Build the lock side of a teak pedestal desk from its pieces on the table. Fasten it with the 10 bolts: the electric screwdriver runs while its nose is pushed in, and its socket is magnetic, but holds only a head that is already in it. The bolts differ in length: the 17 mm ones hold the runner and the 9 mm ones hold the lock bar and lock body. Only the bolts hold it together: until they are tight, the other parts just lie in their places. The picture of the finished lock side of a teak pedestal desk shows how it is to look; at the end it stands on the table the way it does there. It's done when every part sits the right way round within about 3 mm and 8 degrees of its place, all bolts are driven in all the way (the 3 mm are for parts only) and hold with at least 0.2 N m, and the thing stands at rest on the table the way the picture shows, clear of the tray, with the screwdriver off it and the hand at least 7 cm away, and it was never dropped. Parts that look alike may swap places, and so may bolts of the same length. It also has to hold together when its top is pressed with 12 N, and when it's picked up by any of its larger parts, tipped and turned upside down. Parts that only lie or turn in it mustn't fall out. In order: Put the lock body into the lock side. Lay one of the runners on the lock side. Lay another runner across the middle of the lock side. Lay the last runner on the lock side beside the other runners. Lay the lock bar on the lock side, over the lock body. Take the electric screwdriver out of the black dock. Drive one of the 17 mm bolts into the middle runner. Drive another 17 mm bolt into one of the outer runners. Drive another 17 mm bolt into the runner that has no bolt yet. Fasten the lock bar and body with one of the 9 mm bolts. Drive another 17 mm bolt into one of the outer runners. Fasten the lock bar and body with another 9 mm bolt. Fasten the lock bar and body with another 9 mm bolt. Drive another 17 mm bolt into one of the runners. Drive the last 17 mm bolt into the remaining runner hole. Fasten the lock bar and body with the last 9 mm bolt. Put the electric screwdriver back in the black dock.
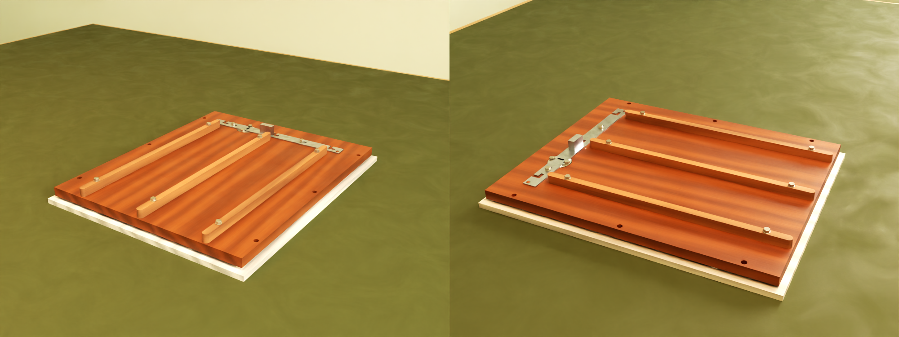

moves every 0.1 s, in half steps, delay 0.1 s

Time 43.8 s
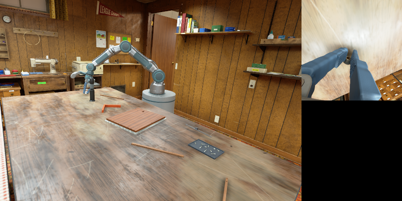C517 R348612647474596493405473482013e444496659

R502498501502500501500
R502498501
hold
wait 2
R503498499
R503500499
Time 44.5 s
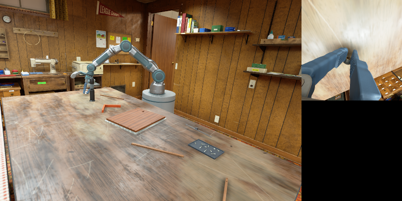C517 R348612647473596494406473482013e444496659

R503502499
R503502499
R504502498
hold
R503500495
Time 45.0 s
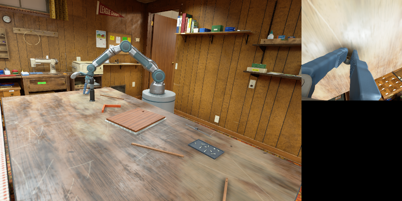C517 R348614647473596494406473482013e444497659

R503502495
R502502494
R502504494
R502504494
R502504494
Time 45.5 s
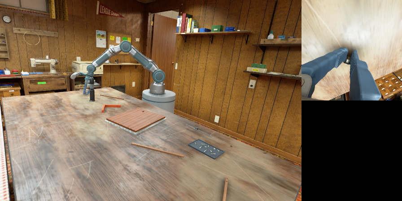C517 R348614646473596495406473482013e444497658

hold
R502504497
R502504497500500500500
R501504496
R502504497
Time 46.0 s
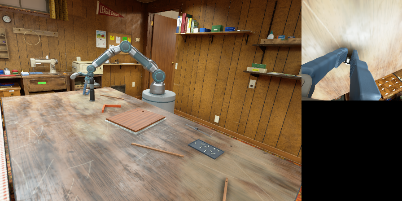C517 R348615645473596495406473482013e443498657

R502504497
hold
hold
hold
R503502499
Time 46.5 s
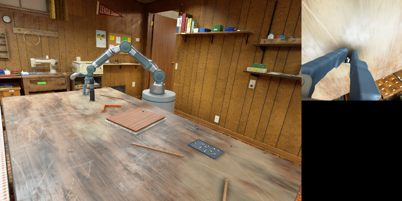C517 R348615644473596495406473481013e443498657

hold
R503502499498500499514
R503502499498500499503
hold
R504500498
R502494497
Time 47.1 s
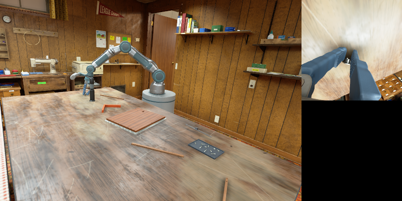C517 R348615644474596495405473482016e443498657

R503494495
R503494495
hold
hold
R504496498
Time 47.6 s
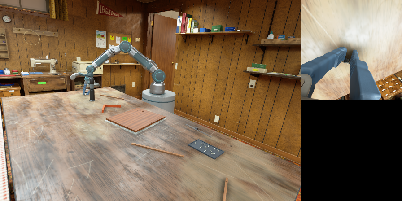C517 R348615643474596495405473482016e443498657

hold
R505498496
hold
hold
R501496498
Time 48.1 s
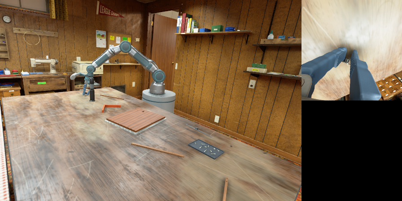C517 R349615643474596495405473482016e443498657

hold
hold
R503494499
R504492498
R502490497
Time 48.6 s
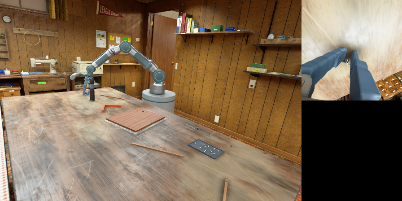C517 R349614642474596494405473482016e444498657

R502490497
R502484497
R502480497
R502476497
R503478499
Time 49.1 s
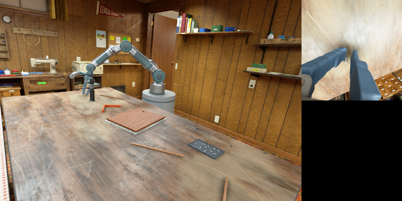C517 R349610642474596495405473482016e445496656

hold
hold
hold
R501496498
hold
R503496499
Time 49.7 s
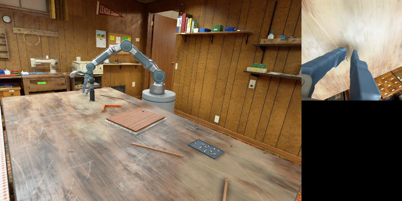C517 R349609642474596495405473482016e445496656

hold
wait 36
R503492499
R504474501
R503454502501500503504
R502436501
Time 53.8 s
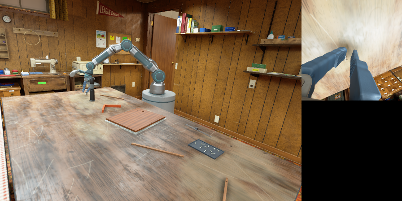C517 R349604642473596495406472482017e447493657

R503426499502494501500
R499418497509474501500
R501418498515450503500
R502426501522434503500
R503434502525426502505
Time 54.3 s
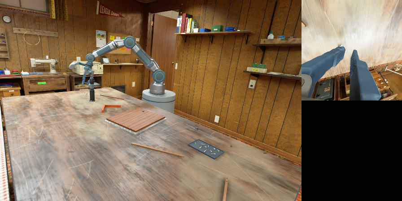C517 R349586642473596496416474452020e453487657

R503442499525424502500
R503444499525424502503
R503446502524424499500
R506448506526424498500
R504450508526424498500
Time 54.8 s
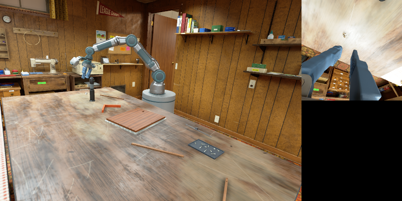C517 R349573642474597499467491406028e456484657

R507452512526424498505
R509460516525424495500
R513476521524424490503
R512502522524424485500
R513526521522426481503
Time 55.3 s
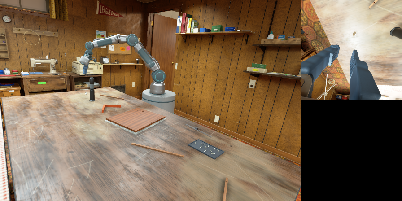C517 R351566646479598504534511407035e457484658

R512540515522426478500
R511542509520426477500
R507542507516424477500
R506544506514424476505
R508546506512424475500
